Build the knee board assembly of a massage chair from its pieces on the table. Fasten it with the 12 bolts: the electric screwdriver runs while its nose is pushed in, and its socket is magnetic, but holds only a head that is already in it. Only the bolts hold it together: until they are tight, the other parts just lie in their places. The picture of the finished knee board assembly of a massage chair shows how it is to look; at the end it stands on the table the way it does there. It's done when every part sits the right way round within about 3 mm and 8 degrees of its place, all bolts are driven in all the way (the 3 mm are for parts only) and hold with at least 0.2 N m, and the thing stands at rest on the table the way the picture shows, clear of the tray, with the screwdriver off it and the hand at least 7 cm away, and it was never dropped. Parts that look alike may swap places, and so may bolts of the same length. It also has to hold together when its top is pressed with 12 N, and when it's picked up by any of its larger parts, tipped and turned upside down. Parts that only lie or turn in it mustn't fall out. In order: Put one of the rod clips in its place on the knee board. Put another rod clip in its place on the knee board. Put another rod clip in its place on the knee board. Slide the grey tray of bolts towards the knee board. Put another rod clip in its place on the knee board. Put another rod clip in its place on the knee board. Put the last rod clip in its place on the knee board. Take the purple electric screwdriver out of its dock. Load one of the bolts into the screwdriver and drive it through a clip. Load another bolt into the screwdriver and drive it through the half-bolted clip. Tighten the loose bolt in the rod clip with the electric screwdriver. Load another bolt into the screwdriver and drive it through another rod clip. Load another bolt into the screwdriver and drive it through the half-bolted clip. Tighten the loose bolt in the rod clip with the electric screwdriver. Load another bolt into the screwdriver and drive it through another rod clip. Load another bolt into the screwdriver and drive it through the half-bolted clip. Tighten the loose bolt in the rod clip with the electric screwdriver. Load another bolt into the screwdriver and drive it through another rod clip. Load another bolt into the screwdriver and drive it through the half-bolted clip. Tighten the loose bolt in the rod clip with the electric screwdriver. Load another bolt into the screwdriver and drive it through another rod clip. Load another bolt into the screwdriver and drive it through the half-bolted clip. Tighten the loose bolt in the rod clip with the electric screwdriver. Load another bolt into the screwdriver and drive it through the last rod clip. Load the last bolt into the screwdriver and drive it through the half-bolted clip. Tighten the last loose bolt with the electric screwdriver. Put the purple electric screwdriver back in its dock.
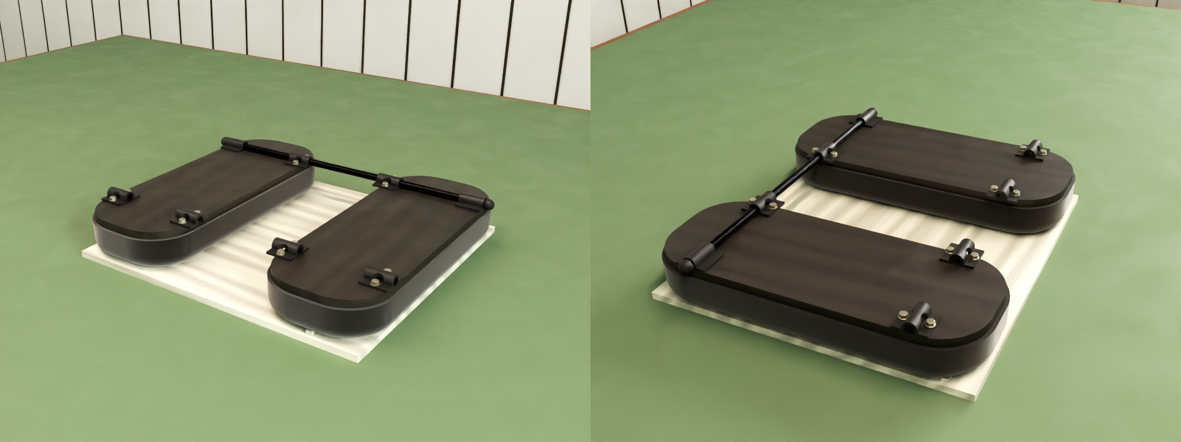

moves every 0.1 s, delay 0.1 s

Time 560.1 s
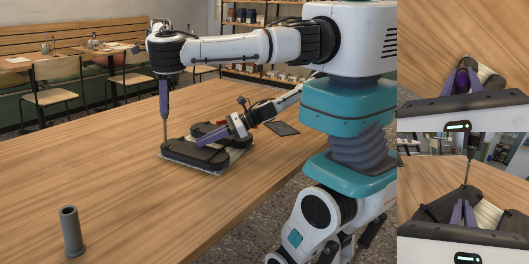C524 R498628515411544493492499600008e619580559 L469596513499600500488500599032e481534439

L500501500
hold
L499500500
hold
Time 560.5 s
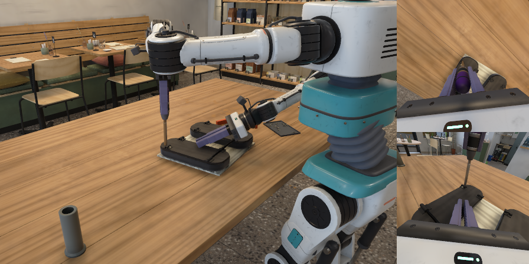C524 R498628515411544493492499600008e619580559 L470597513499600500488500599032e481534439

hold
hold
hold
hold
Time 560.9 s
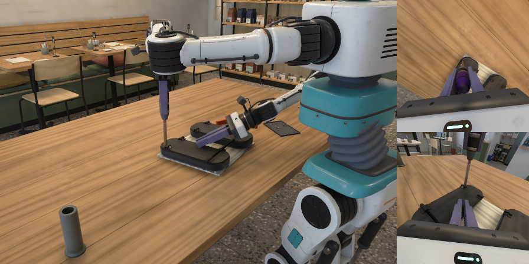C524 R498628515411544493492499600008e619580559 L469597513499600500488500599032e481534439

hold
hold
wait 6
L501500501
L501501501
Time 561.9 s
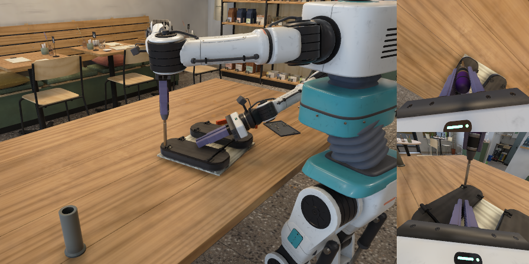C524 R498628515411544493492499600008e619580559 L469597513499600500488500599032e481534439

L500502501
hold
L499501499
L498501499
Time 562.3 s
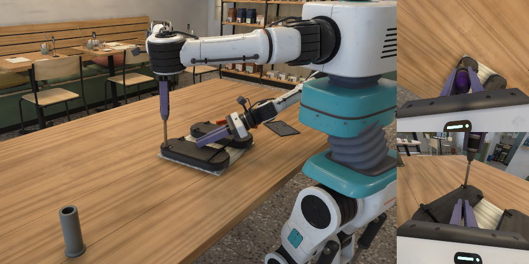C524 R498628515411544493492499600008e619580559 L470598513499600500488500599032e481535439

hold
L498501501
L499501503
L499501504
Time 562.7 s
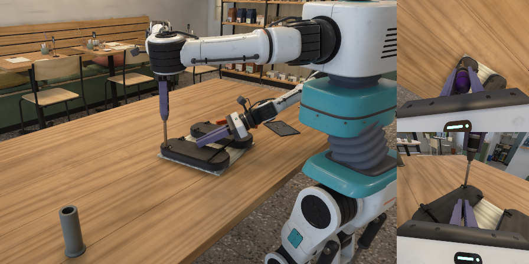C524 R498628515411544493492499600008e619580559 L469598513499600499488501599032e481535440

L500501502
L501501501
L502500500
L502500499
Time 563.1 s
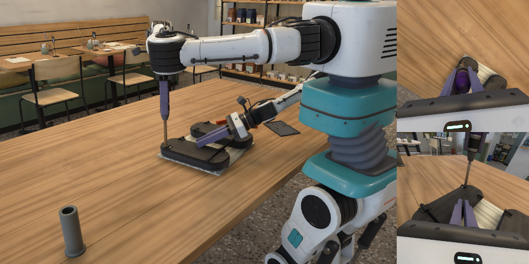C524 R498628515411544493492499600008e619580559 L470598513498600499488501599032e481535440

L500500499
L499500499
L498500498
L498500498
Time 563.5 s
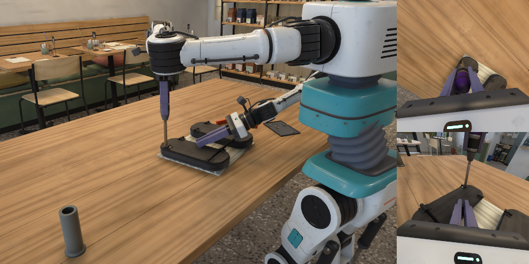C524 R498628515411544493492499600008e619580559 L470598513499600500488500599032e481535439

L498500500
L499501502
L500501502
hold
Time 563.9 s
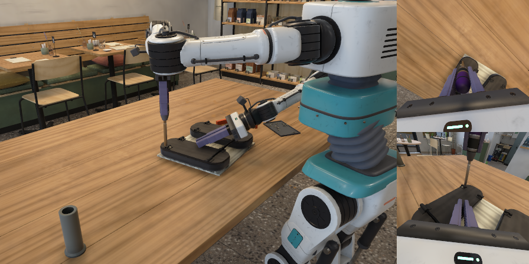C524 R498628515411544493492499600008e619580559 L469598513499600499488501599032e481535440

hold
hold
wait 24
L500502500
L500503500
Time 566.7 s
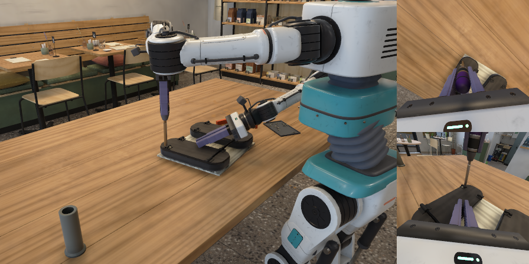C524 R498628515411544493492499600008e619580559 L470598513499600499488501599032e481535440

L500504500
L500505501
hold
L499504501
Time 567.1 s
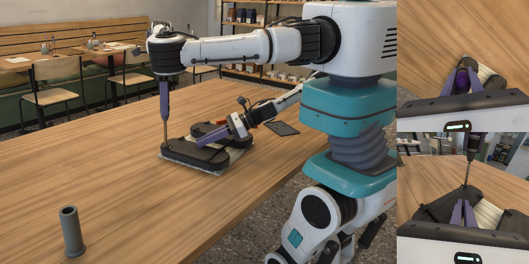C524 R498628515411544493492499600008e619580559 L470598513498600499488501599032e481535440

hold
hold
hold
hold
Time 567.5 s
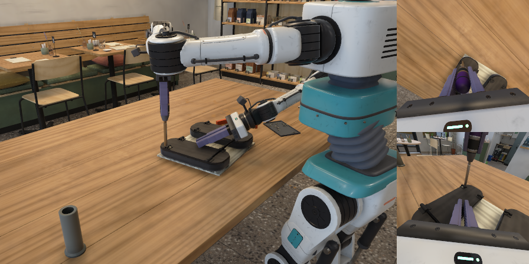C524 R498628515411544493492499600008e619580559 L470598513499600499488501599032e481535440

L499504500
hold
hold
L500504500
